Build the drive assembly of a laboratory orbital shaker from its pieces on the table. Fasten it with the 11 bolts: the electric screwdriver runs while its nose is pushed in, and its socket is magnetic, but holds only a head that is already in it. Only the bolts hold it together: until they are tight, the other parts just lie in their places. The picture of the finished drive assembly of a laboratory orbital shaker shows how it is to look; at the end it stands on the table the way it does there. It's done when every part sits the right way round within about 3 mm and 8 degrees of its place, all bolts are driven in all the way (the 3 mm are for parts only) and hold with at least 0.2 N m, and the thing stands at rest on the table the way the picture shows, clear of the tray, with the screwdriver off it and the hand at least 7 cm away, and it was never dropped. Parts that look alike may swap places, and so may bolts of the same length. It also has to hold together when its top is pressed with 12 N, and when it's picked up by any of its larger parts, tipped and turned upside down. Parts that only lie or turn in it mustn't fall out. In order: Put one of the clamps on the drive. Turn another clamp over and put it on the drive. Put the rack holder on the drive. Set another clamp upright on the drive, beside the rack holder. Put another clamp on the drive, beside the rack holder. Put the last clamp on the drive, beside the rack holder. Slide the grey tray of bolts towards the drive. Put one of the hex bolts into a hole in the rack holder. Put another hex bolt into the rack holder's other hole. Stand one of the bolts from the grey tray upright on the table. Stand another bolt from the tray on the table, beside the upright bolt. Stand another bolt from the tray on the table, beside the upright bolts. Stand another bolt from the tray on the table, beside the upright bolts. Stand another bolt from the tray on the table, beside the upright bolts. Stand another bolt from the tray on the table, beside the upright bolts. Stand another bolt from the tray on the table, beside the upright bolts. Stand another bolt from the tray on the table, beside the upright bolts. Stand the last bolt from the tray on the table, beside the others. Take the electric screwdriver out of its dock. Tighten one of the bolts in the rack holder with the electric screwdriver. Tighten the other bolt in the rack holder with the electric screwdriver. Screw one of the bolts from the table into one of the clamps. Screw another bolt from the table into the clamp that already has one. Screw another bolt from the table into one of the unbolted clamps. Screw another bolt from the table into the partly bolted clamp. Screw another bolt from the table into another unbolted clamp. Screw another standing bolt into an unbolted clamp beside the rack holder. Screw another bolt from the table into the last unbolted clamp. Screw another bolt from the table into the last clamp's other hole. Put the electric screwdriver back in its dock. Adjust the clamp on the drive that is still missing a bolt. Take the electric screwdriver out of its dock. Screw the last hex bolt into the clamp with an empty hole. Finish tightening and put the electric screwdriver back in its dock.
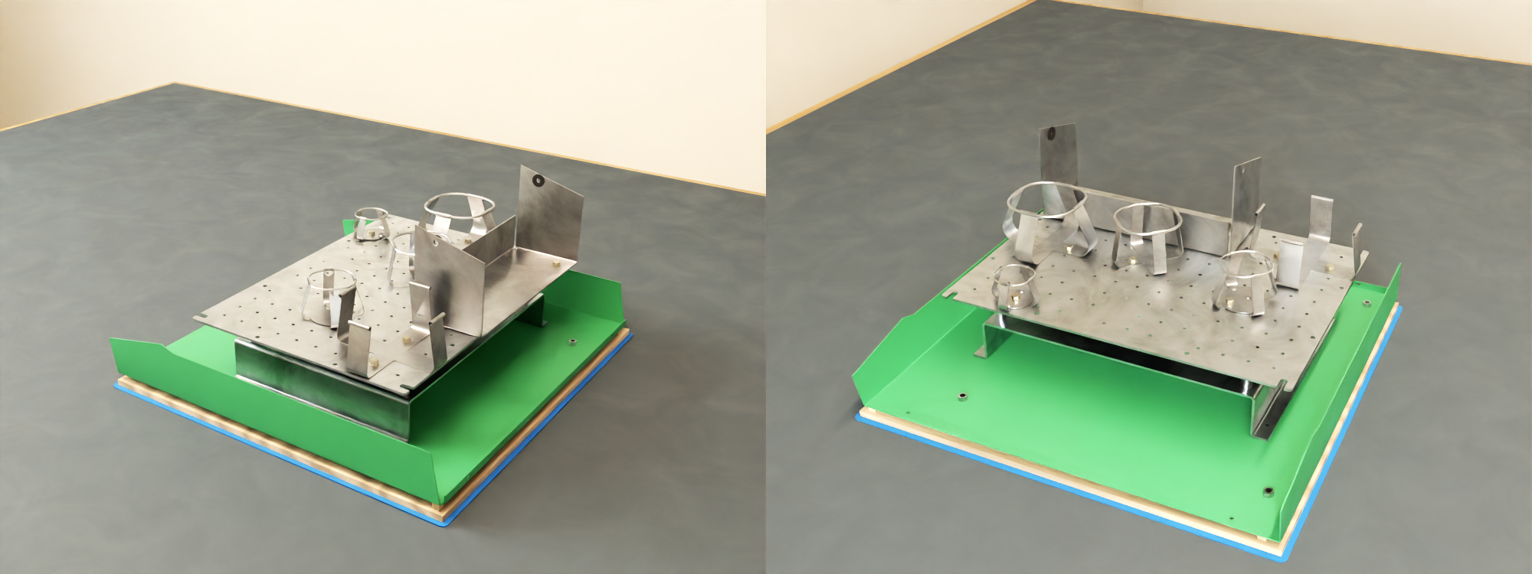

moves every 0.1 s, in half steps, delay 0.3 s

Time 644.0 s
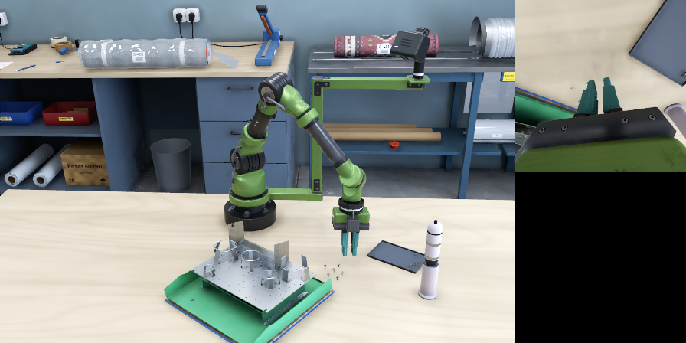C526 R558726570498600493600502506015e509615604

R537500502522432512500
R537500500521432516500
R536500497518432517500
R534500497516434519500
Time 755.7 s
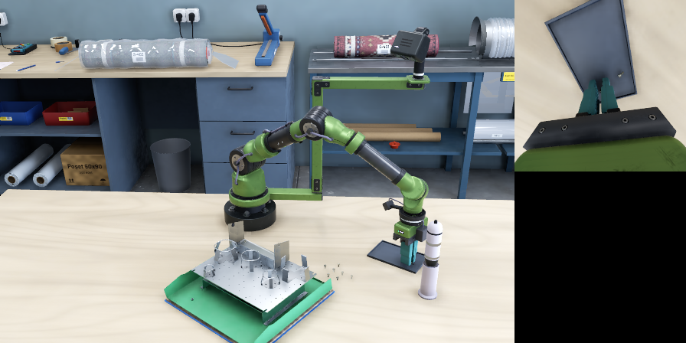C526 R598733569500600500573500569011e536638597

hold
hold
hold
R500500500500500500489
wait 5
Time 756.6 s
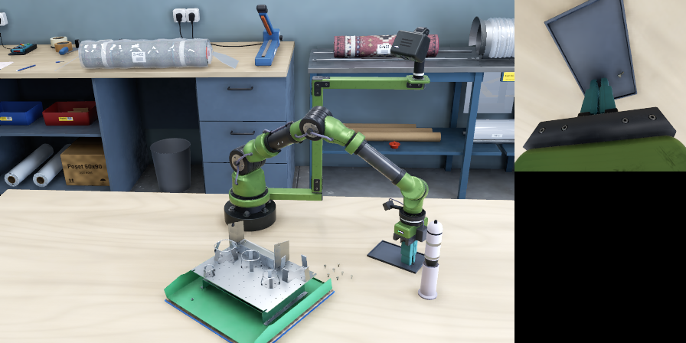C526 R598733569500600500573500569007e536638597

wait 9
R500492500500498500500
R498482499500494500500
R496484501500482500500
R493494502500466500500
R493498504500452500500
R493498504500444500500
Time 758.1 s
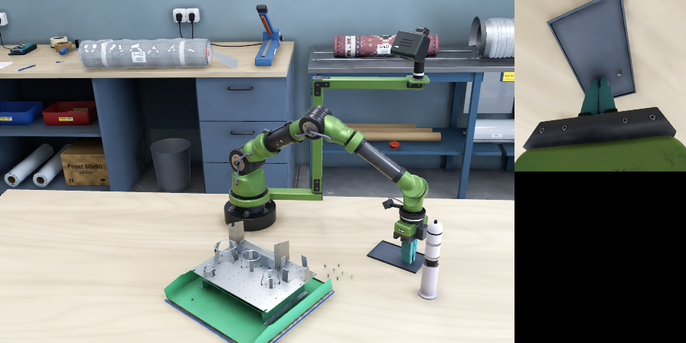C526 R598732569500600500571500570006e535637597

R491500504500440500500
R490500506500438500500
R488500505500438500500
R491500504500438500500
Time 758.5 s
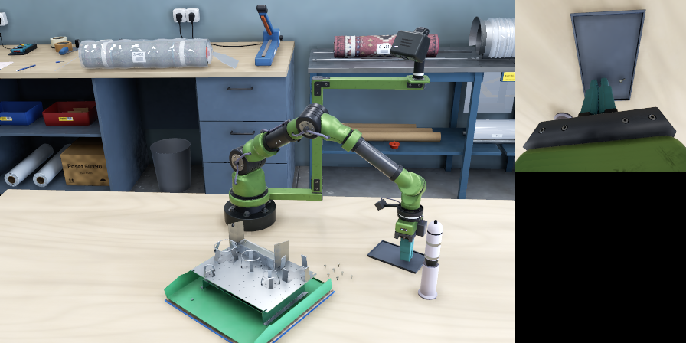C526 R596731570500600500545500589006e533636596

R491502504500440500500
R490502506500440500500
R491500504499438502500
R490498506499438502500
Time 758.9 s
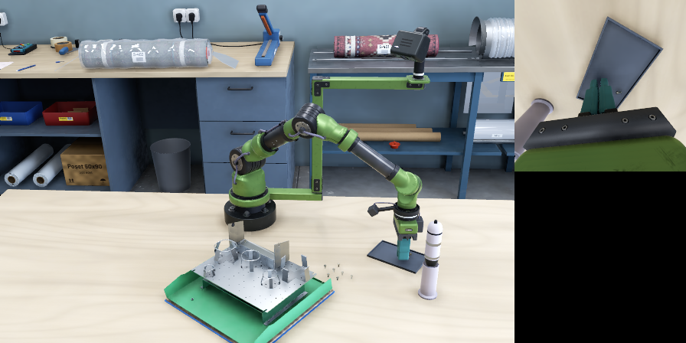C526 R594731570501600500501500600006e530635594

R489500503500440500500
R491500504500440500500
R491500504500444500500
R493502504500452500500
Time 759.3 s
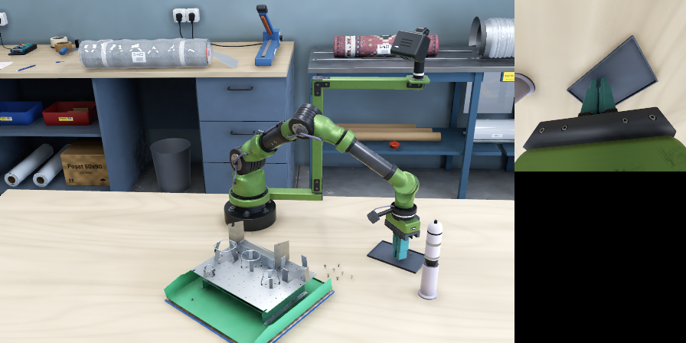C526 R592731572500600500456500590006e528634592

R495508503500470500500
R498518501502486501500
R500516500
R500508500500498500500
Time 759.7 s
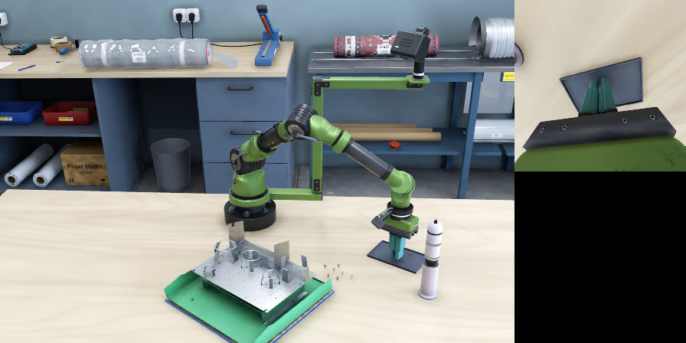C526 R591731572500600500424500565006e525634590

hold
hold
hold
hold
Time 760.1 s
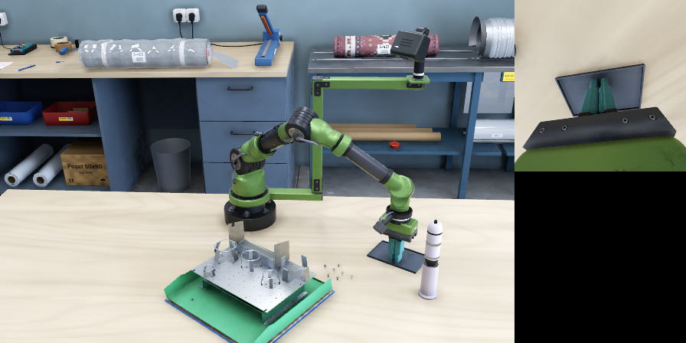C526 R590733573500600501420500560006e526635589

hold
hold
R500500500500500500515
R500500500500500500505
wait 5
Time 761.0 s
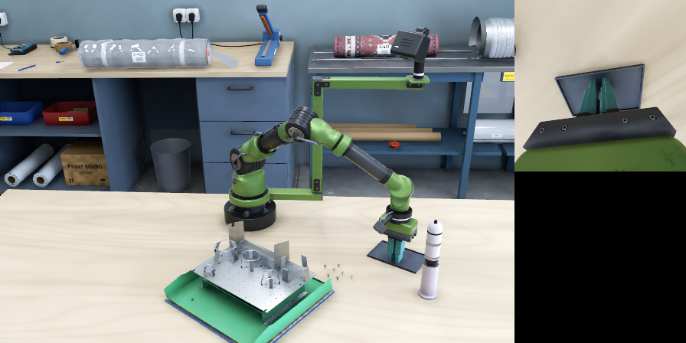C526 R590733573500600500420500560011e526635589

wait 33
R500492500
R501478498
R501464498500506500500
R500456500500516500500
R498462499500528500500
R498480499500542500500
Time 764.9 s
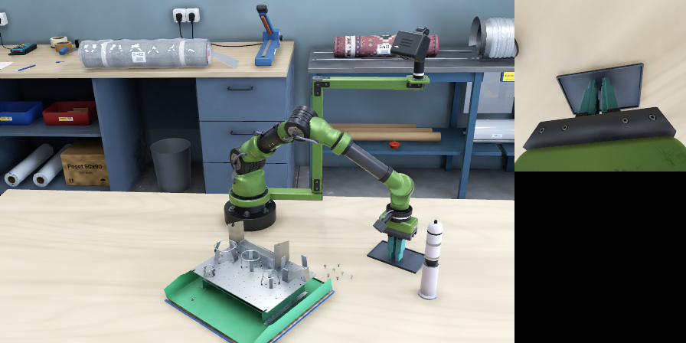C526 R590731572500600500420500560011e525634590

R500494500499554502504
R500500500499564502500
R499500498499570502500
R499500498499572502500
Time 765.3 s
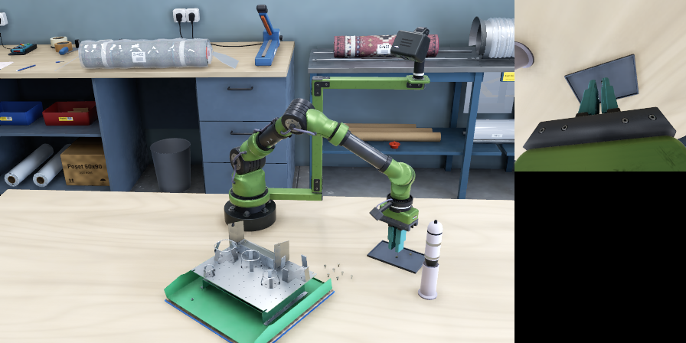C526 R590724572500600500433500574011e524630592

R499500498499574502505
R501500498499574502500
R500500500499574502497
R499500502501574504500
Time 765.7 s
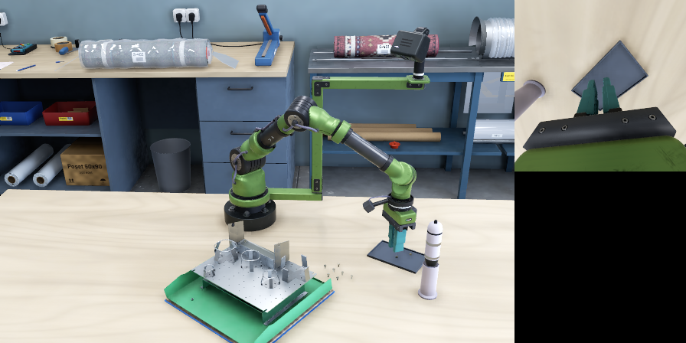C526 R590724572499600500477500597015e526630595

R498500499503572505500
R498500499504572507500
R498500501504574507500
R498500501505574505500
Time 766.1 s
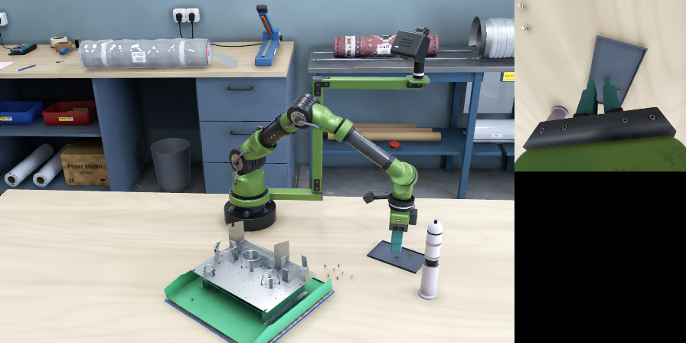C526 R590724572497600501532500595013e528629598

R499500502507572506500
R501500502509572505504
R501500502509572505500
R499500502512572503500
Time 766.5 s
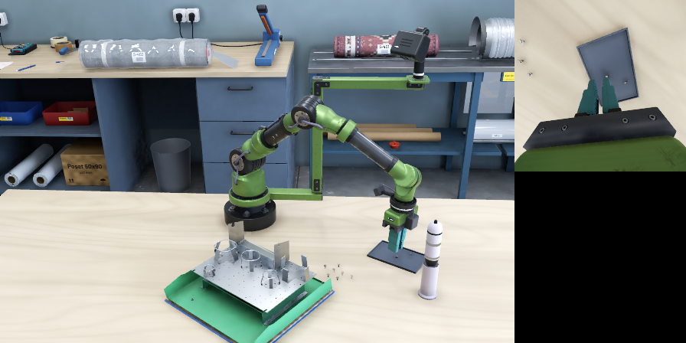C526 R589724572494600507577500564013e531630599

R501500504516570502500
R503500503523568500500
R505498505535562495500
R506496508544554489500
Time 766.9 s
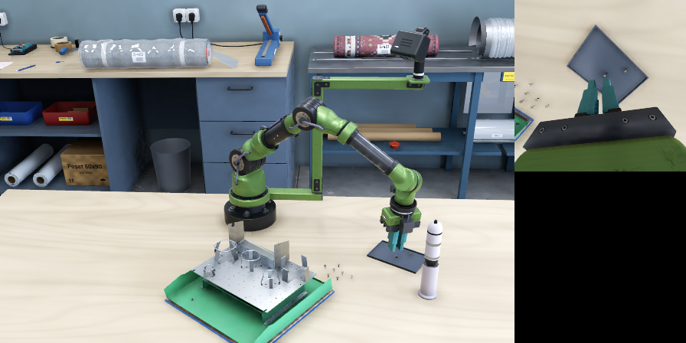C526 R589724573497599517599500516016e531631599

R508494508552546483500e460526442
R510494509556538476500
R511490507557532472503
R509488505551528470500
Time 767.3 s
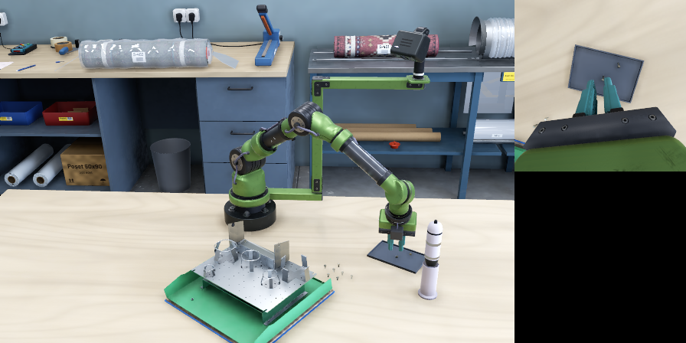C526 R590723574513592538595500469017e528634593

R508494502543522472500
R506510502535514476495
R504524501526508482500
R502534501513502491500
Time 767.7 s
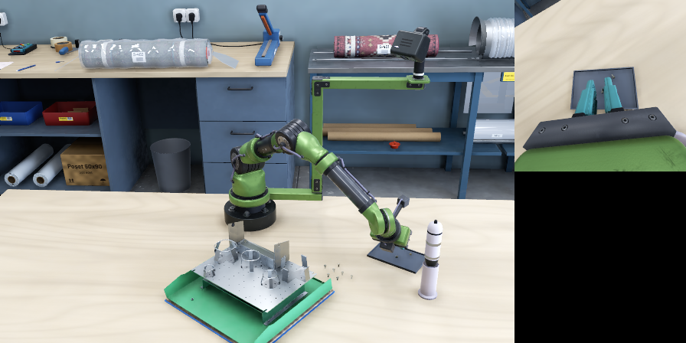C526 R592722576541565564584500446020e518641580

R502530501503500497505
R500516500
hold
hold
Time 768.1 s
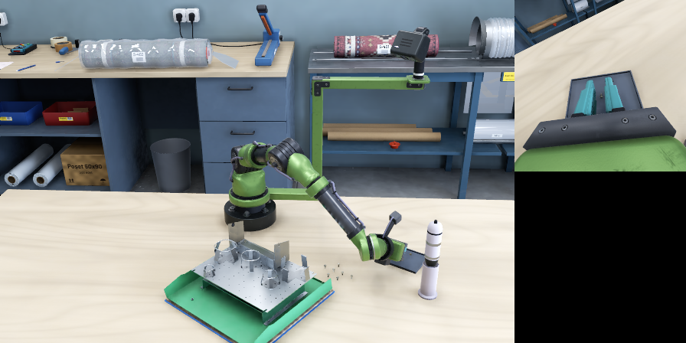C526 R593726576553546571580500440016e514652573

R500500500500500500500
hold
hold
hold
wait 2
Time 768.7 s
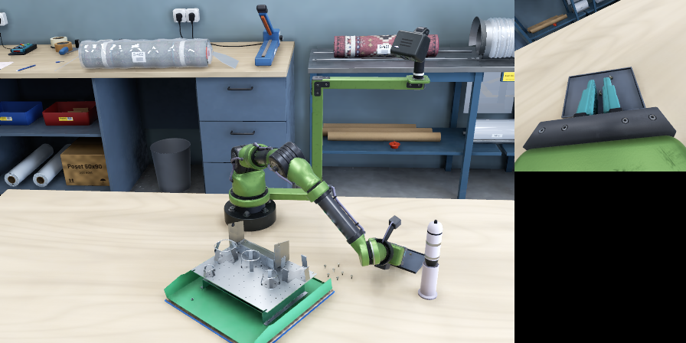C526 R593728576553546571580500440015e515653572

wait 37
R500500500500500500496
R498504501500502500500
R495510505500506500500
R497512505500506500506
R499514502
R500512500
hold
hold
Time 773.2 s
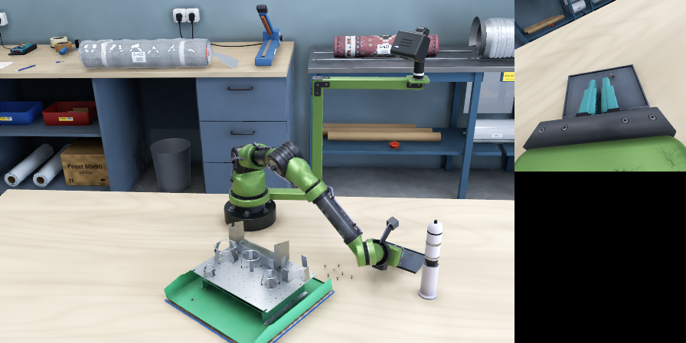C526 R593729576555546570578500438011e514652572

hold
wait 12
R498502499500502500500
hold
hold
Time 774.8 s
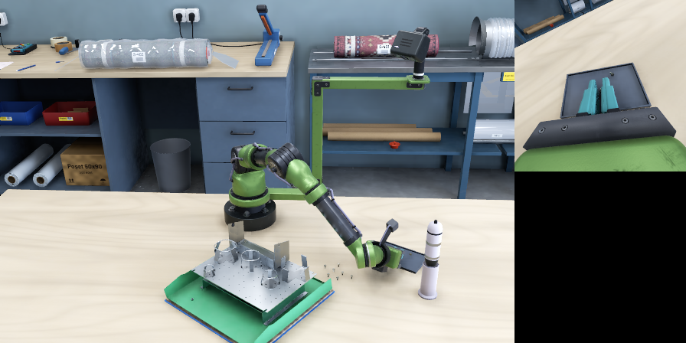C526 R593731576555545570578500438011e514653572

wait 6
R500502500500500500489
hold
hold
hold
hold
hold
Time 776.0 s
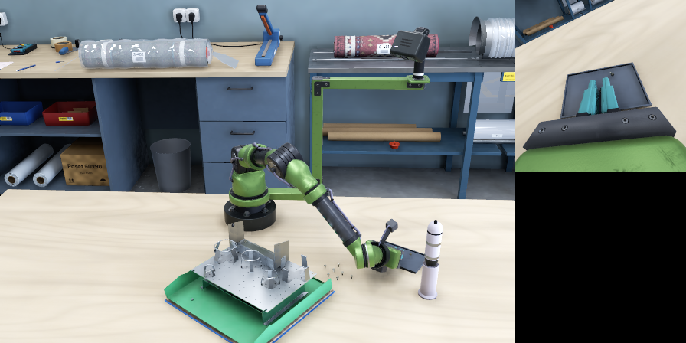C526 R593731576556545569578500437011e513653571

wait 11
R498496499
R498480499
R493462496495500503500
R479454492489500510500
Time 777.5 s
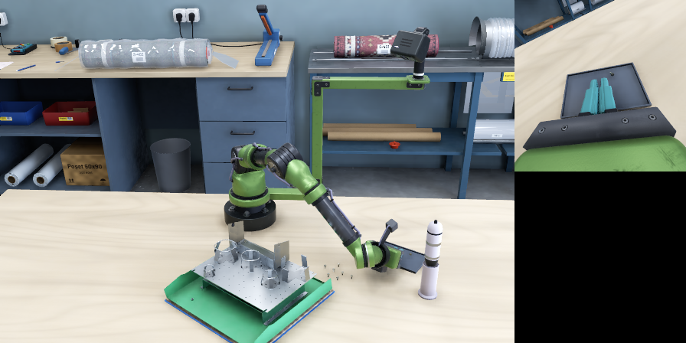C526 R593731576556545569578500437006e513653571

R460460487479498517500
R440478486468498527500
R420496483460498535500
R402506478450498540500
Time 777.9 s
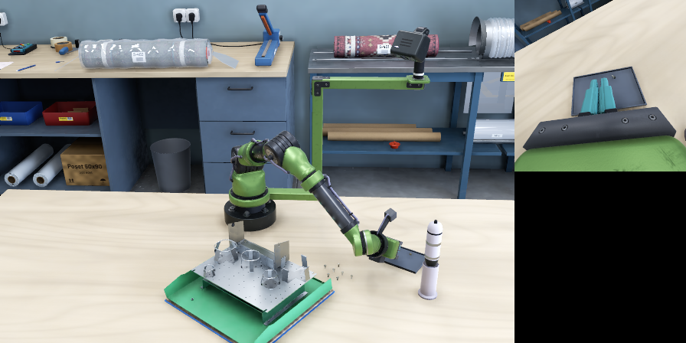C526 R589723575554552566578500437006e512646574

R391510475444496545500
R389510472442496547500
R392508471442496547500
R396506470444498545500
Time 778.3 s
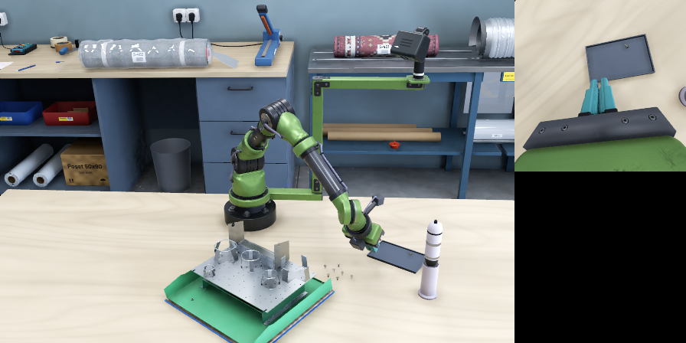C526 R571722571536582545578499438006e509628587

R404506472447498542500
R419512478455498536500
R439522488466498526500
R464538495479498515500
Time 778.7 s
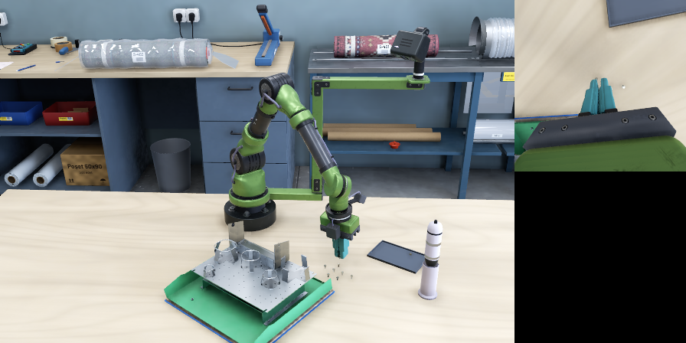C526 R548724565505600506580500439006e510615605

R484544500490500508500
R493538502e515514481
R498524501
R500512500
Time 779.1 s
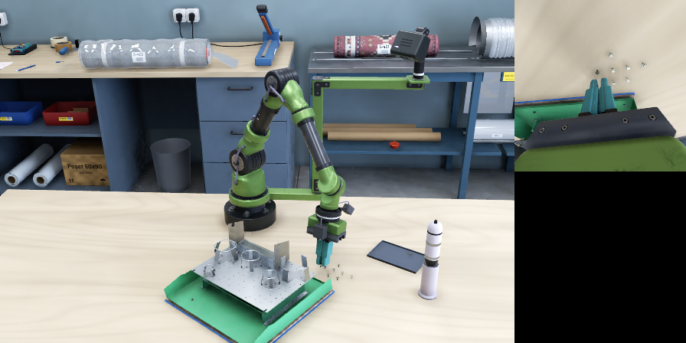C526 R537729562489598485580500441006e514613612

hold
hold
R500502500500498500500
hold
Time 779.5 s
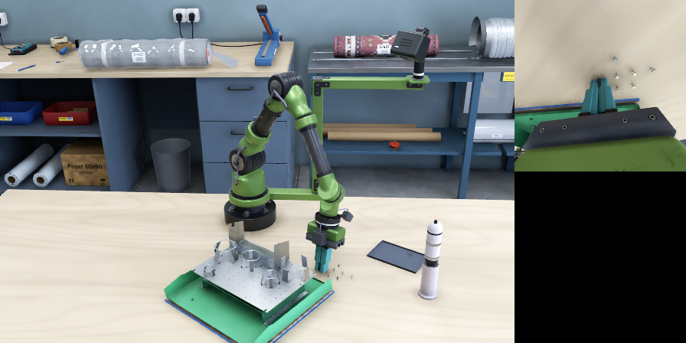C526 R537734563488598484580500440006e516615609

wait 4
R500502500500500500514
R500502500500500500509
hold
hold
hold
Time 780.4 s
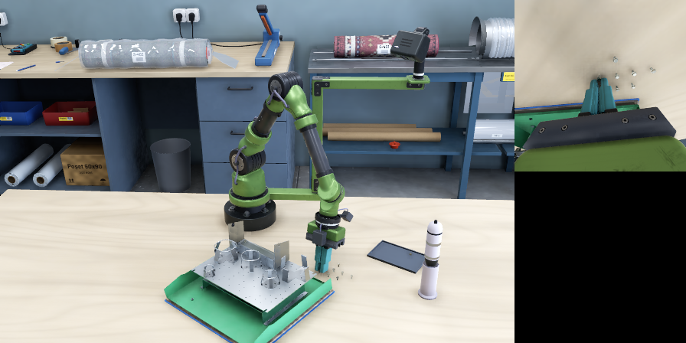C526 R537734563488598484580500440006e516615609

hold
hold
hold
hold
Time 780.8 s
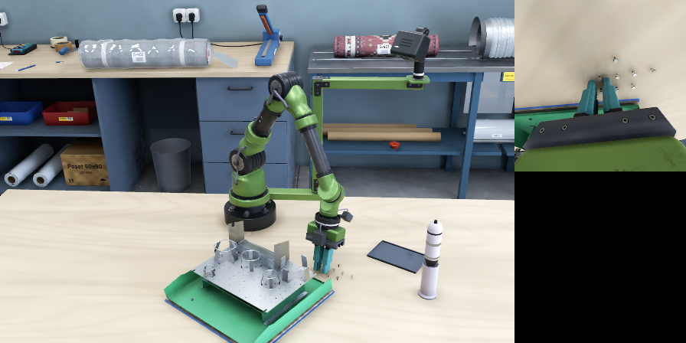C526 R537734563488598484580500441015e516615609

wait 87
R500498500
R500488500
R502476501
R506466502502500499500
R514464504503498497500
R533476507508496494500
R555492513513494491500
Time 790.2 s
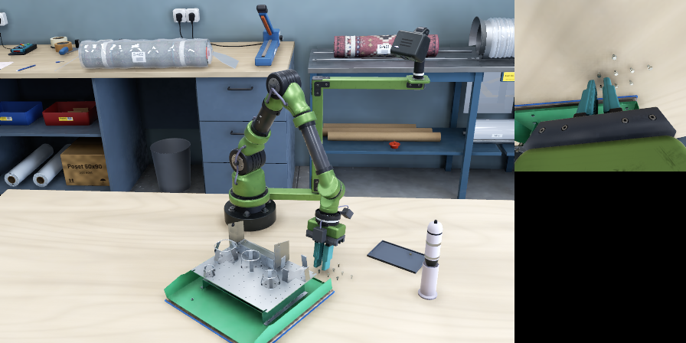C526 R537730563488598484580500441015e515614611

R574500518520490489500
R589500522523486485500
R597498526525486484500
R598498528527486484500
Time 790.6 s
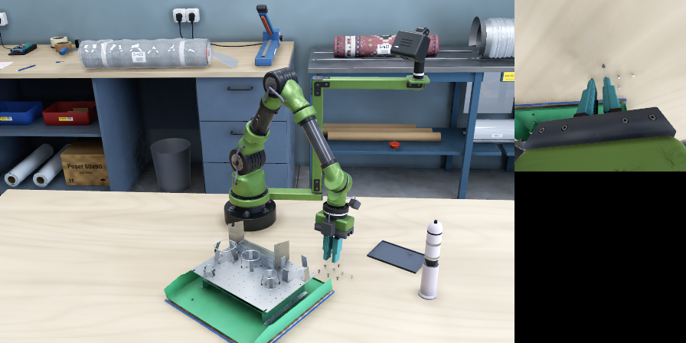C526 R545726565494599491583500444015e513613611

R599498526527486484500
R599498526527486484500
R596498528529486485500
R596498528528486487500
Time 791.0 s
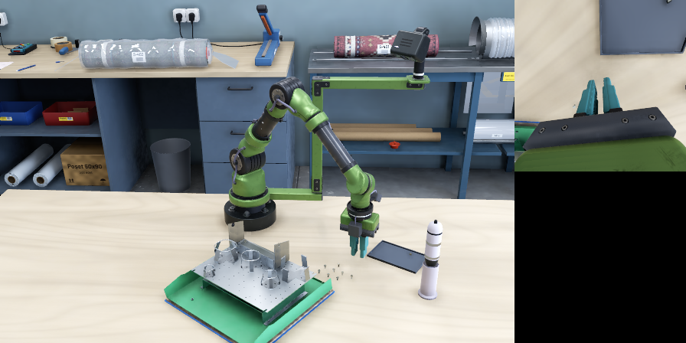C526 R566726570505599510588501453015e517618604

R597496526528488487500
R593496525526488488500
R578500519523490492500
R560508516519492493500
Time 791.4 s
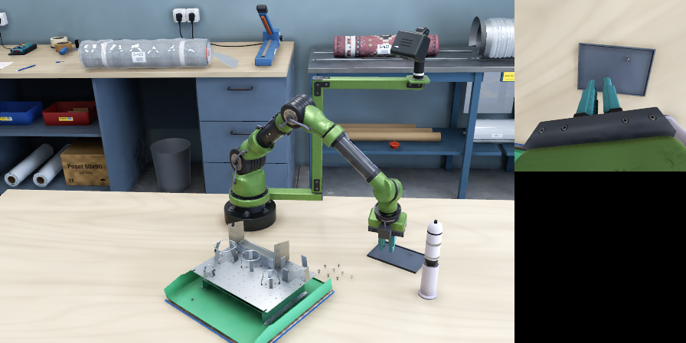C526 R587725576512594531593501462015e524628595

R537518508510494494500
R518524503505498497500
R506518500
hold
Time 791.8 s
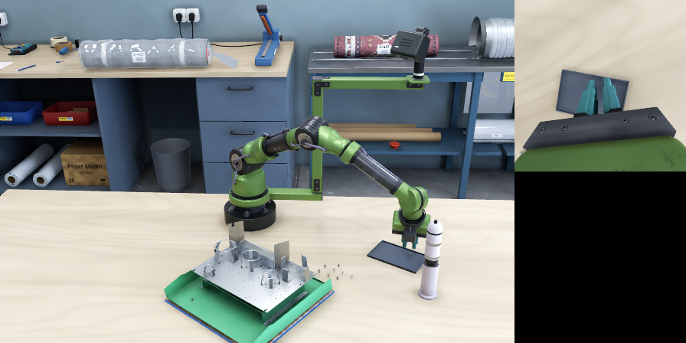C526 R602726580515587547595500469015e532642590

hold
R500500500
hold
hold
hold
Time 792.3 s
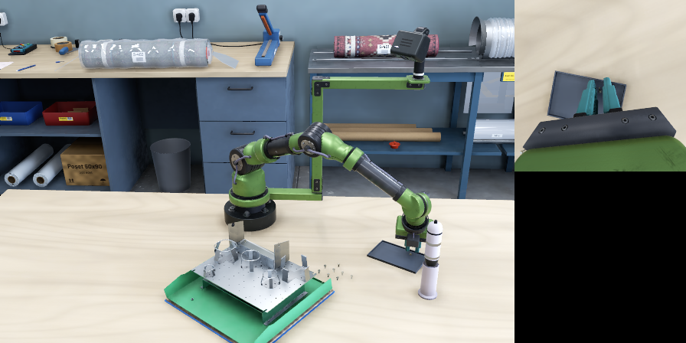C526 R604729580515587548595500469015e534646588

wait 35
R500502500500498500496
R496504501500494500500
R493510502500490500500
R495514503
R498514501
R499510502
R500504500
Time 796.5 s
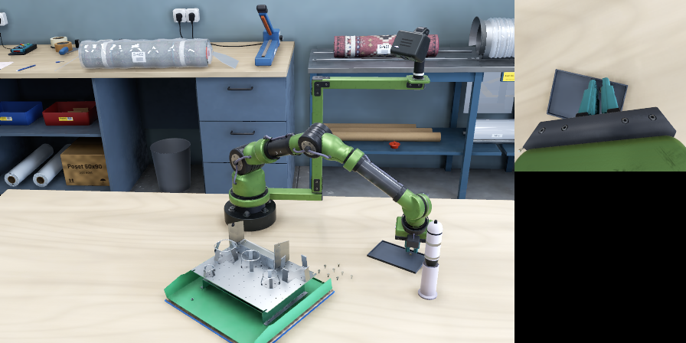C526 R603730580513587548596500473011e535647588

hold
hold
hold
hold
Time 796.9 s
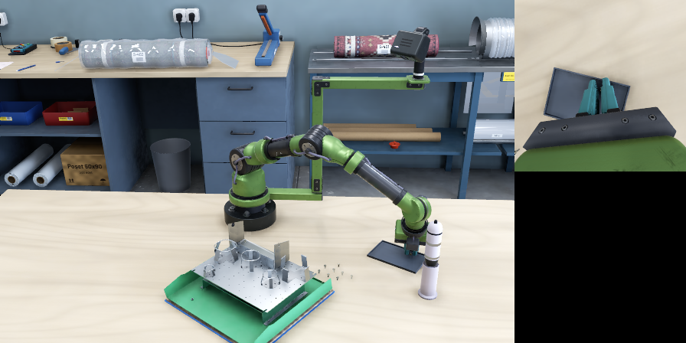C526 R603732580513587548597500474011e535648588

hold
hold
hold
hold
R500500500500500500489
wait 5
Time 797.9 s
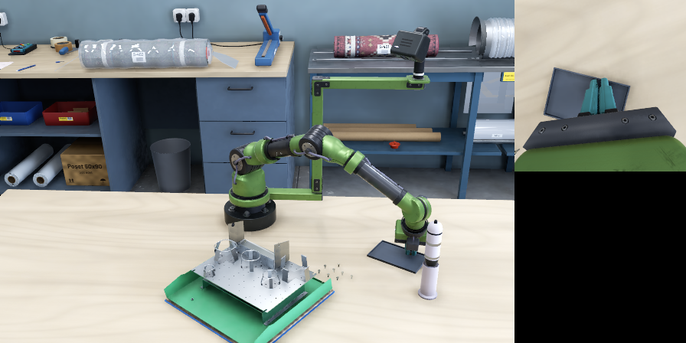C526 R603732580513587548597500474007e535648588

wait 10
R500496500
R498488501500504500500
R496482501500512500500
R493486502500526500500
R489494503500538500500
R487500503500542500500
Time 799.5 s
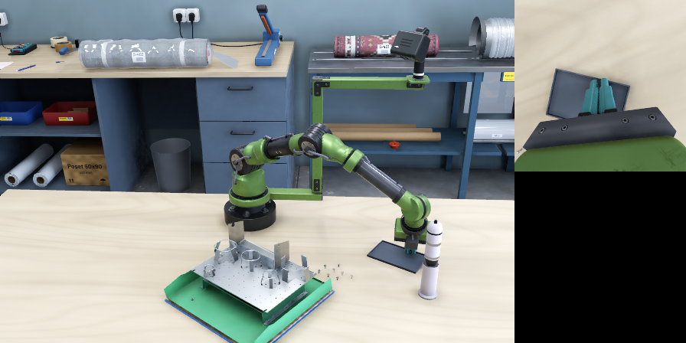C526 R602730581514587548596500472006e535647588

R489504503500536500500
R494514500500522500500
R496518501500508500500
R498512501
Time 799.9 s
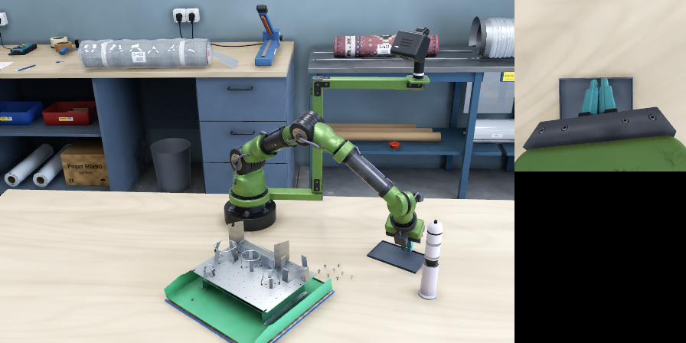C526 R600729581526587543585500448006e529638590

R500504500
hold
hold
hold
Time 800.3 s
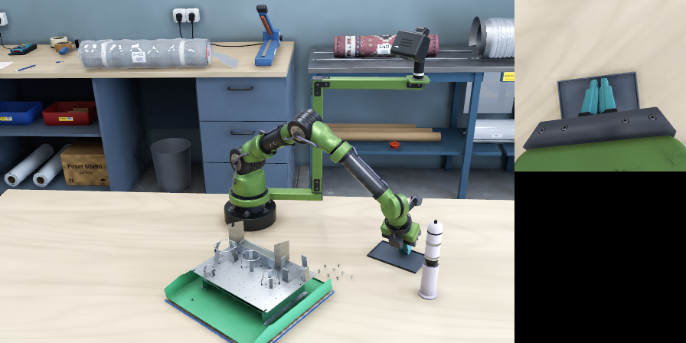C526 R599732581529587541581500442006e528637590

hold
hold
R500500500500500500514
R500500500500500500505
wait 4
